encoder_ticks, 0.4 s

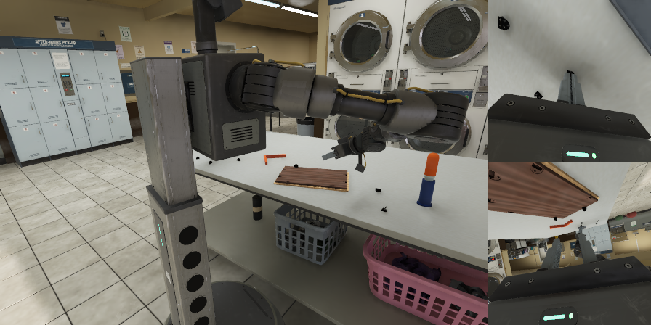R joints 74 48 -97 104 -25 21 58, 500 -109 157, 1 87 -50, -100 0 0, 34. L joints 79 46 -131 34 -73 44 26, 440 608 21, -28 -22 -93, 74 57 -36, 0. Torso joints 731. Base. Camera -325 -769 492, 50 80 -32, 84 -55 -5
2892,2592,949,3234,1763,2281,2707,34,2947,2574,560,2437,1214,2553,2348,0,731,0,0,2048

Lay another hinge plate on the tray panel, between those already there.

2892,2592,949,3234,1763,2281,2707,34,2953,2576,560,2441,1208,2551,2346,0,731,0,0,2048
